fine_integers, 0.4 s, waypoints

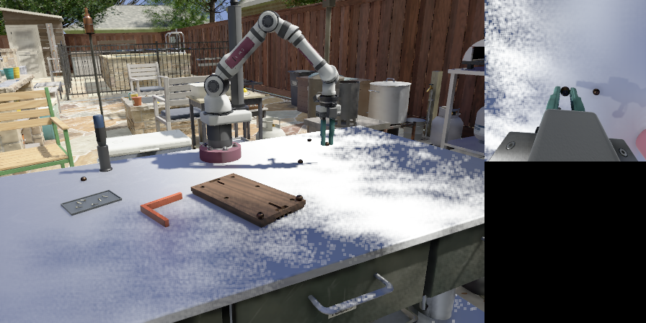R 260 331 80, 0 1 -100, -17 -98 -1, 19. Camera 1343 -471 444, -88 37 -31, 40 92 -3
26043,33103,8004,-31168,2730,80,1928

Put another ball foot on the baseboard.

31634,19333,7972,-31069,5074,-23,1580
